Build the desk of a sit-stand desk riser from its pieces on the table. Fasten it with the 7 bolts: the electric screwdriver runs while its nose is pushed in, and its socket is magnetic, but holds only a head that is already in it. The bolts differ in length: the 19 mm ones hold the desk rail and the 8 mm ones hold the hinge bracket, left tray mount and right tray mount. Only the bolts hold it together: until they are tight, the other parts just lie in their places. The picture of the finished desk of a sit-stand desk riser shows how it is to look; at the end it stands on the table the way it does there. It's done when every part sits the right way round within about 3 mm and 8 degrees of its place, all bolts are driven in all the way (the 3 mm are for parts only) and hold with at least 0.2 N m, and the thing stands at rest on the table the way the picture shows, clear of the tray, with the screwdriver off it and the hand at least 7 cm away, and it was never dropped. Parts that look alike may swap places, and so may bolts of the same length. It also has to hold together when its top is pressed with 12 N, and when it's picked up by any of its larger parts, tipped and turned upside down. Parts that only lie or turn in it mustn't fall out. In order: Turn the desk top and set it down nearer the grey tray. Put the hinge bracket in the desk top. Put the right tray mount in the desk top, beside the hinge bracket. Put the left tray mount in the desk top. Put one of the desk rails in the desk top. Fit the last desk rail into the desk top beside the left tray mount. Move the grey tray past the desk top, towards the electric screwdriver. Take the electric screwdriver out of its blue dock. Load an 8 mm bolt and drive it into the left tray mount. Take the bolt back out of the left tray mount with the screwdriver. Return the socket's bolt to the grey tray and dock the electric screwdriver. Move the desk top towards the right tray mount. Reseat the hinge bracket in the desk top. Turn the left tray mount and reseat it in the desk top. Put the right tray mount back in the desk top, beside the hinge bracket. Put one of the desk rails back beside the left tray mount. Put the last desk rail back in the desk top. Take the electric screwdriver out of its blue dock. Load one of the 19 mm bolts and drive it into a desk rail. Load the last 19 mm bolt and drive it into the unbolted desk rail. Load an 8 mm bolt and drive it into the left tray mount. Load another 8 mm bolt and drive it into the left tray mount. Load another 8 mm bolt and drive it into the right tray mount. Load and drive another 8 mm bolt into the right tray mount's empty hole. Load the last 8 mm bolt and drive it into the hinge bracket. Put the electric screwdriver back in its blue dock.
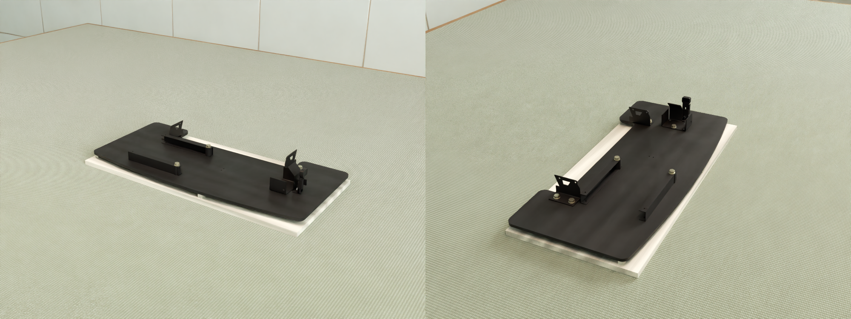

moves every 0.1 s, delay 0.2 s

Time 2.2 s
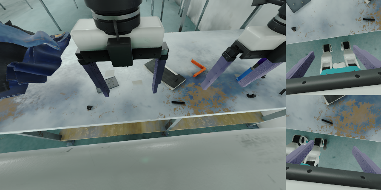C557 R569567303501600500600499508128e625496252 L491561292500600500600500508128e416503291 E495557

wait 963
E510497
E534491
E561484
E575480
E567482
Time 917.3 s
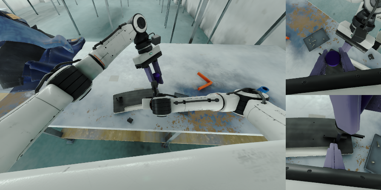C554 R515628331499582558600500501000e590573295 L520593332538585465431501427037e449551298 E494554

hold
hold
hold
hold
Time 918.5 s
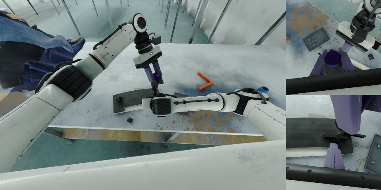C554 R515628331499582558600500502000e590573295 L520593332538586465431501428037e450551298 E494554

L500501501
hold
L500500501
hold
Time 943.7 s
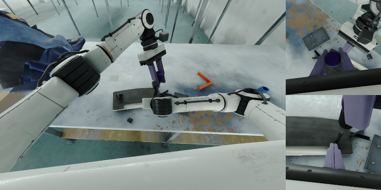C554 R515627331499580559600501501000e591573294 L522592333532587463431495427037e458544297 E494554

R500500500500500500500 L500499500500500500500
L500500500500501501500
L500500500
L501500499500500502500
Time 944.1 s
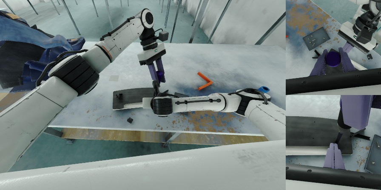C554 R515627331498580559600503500000e591573294 L522592333533587464432495427037e457544297 E494554

L500500500
hold
hold
hold
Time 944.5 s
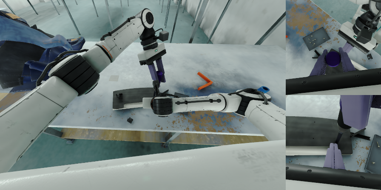C554 R515627331498580560600503500000e592573294 L522592333533587464432495427037e458543297 E494554

hold
hold
hold
hold
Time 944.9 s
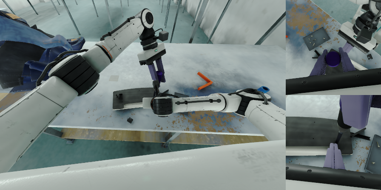C554 R515627331498580560600503500000e591573294 L522592333533587464432495427037e458543297 E494554

hold
hold
hold
hold
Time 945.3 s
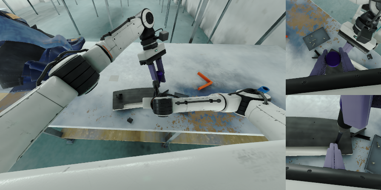C554 R515627331498580560600503500000e591573294 L522592333533587464432495427037e458543297 E494554

hold
hold
hold
hold
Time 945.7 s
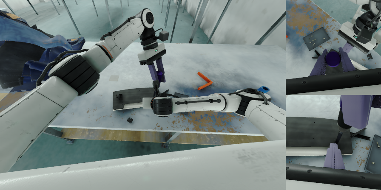C554 R515627331498580560600503500000e591573294 L522592333533587464432495427037e458543297 E494554

hold
hold
hold
hold
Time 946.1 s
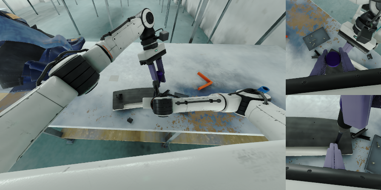C554 R515627331498580560600503500000e591573294 L522592333532587464432495427036e458543297 E494554

hold
hold
hold
hold
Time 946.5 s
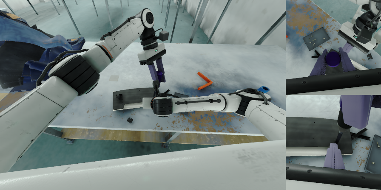C554 R515627331498580560600503500000e591573294 L522591333533587464432495427037e458543297 E494554

hold
hold
hold
hold
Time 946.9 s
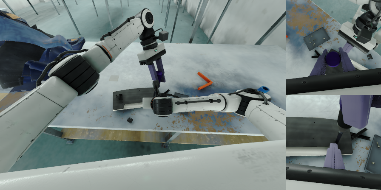C554 R515627331498580560600503500000e591573294 L522591334533587464432495427037e458543297 E494554

hold
hold
hold
L500501499
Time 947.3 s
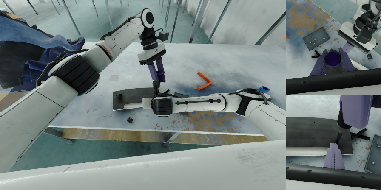C554 R515627331498580560600503500000e591573294 L522591333533587464432495427037e458543297 E494554

hold
L500500500
hold
hold
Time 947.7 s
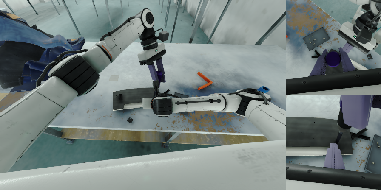C554 R515627331498580560600503500000e591573294 L522592333532587464432495427037e457544297 E494554

hold
hold
hold
hold
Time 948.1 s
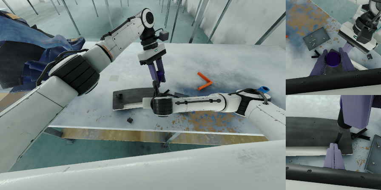C554 R515626331498580560600503500000e591573294 L522591333532587464432495427037e458543297 E494554

hold
hold
hold
hold
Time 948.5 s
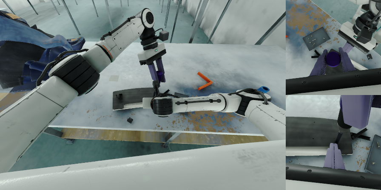C554 R515627331498580560600503500000e591573294 L522591333533587464432495427037e458543297 E494554

L500501499
hold
hold
hold
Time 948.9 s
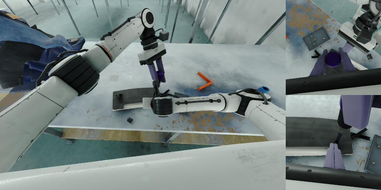C554 R515627331498580560600503500000e591573294 L522591333533587464432495427037e458543297 E494554

hold
hold
hold
hold
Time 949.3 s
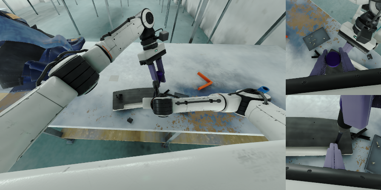C554 R515627331498580560600503500000e591573294 L522591333533587464432495427037e457544297 E494554

hold
hold
L499501499
L498501498
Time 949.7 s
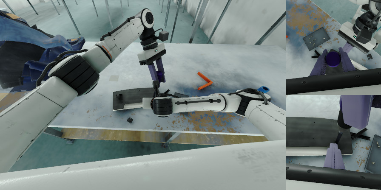C554 R515627331498580560600503500000e591573294 L522591333533587464432495427037e457544297 E494554

L497502498500500500500
L496502498
L497502498500501500500
L497503498
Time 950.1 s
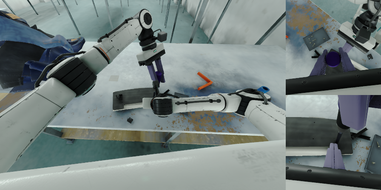C554 R515627331498580560600503500000e591573294 L522592333534587464432497427037e455545298 E494554

L496503499500500500500
L497503498500500500500
L496504498500500500500
L497504498500500500500
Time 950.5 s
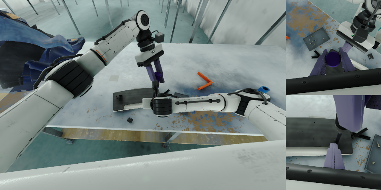C554 R515627331498581559600502501000e591573294 L520592332536586465431500428037e452548298 E494554

hold
hold
L498503498499501502500
hold
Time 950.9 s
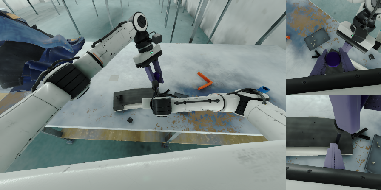C554 R515627331499581559600501500000e591573294 L520592332538586466432501427037e449550298 E494554

hold
hold
L498503499
L498504499
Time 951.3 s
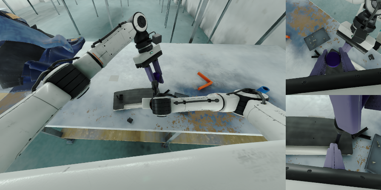C554 R515627331499581559600501500000e590573294 L520592332538586466432501426037e448550298 E494554

L499505498
L499505498
L499506498
L498507499
